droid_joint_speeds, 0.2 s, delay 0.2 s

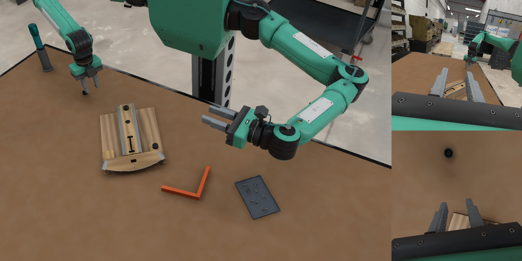R joints 104 61 -114 130 -92 76 1, 432 -263 96, 0 0 -100, -92 38 0, 35. L joints 71 70 -66 89 -8 73 -84, 580 326 340, 0 -100 0, -100 0 0, 33. Torso joints 546. Base. Camera 1225 630 1034, -60 -33 -73, -47 88 0

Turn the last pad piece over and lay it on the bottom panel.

[0.13, 0.42, -0.32, 0.03, -0.19, -0.08, -0.99, 0.71, 0.03, 0.00, 0.01, -0.01, 0.00, 0.00, 0.03, 0.70, -0.016, 0.000, 0.000, 0.00]
